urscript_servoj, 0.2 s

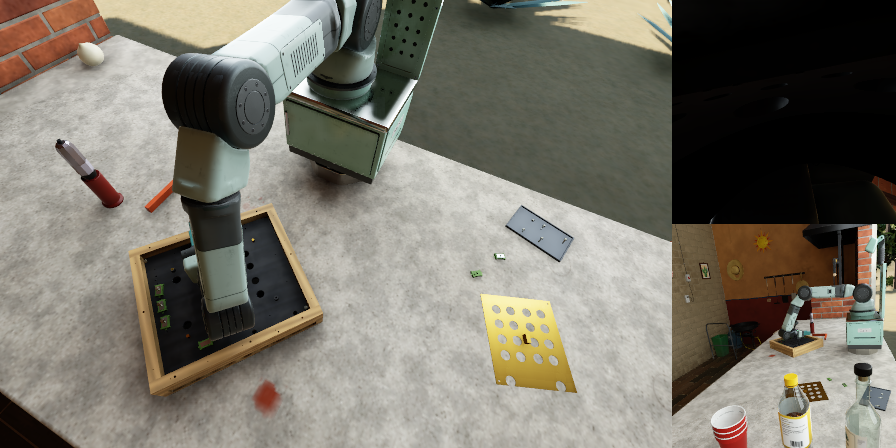R joints 0 80 11 75 -53 103 -13, 402 -140 89, -59 -78 -20, 80 -60 0, 28. Camera 604 231 644, -51 -19 -84, -44 89 6
servoj([0.0016, 1.3999, 0.1906, 1.3132, -0.9329, 1.7895, -0.2254])
rq_move(179)

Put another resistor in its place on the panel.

servoj([0.0025, 1.4113, 0.1894, 1.2975, -0.9279, 1.7925, -0.2269])
rq_move(189)
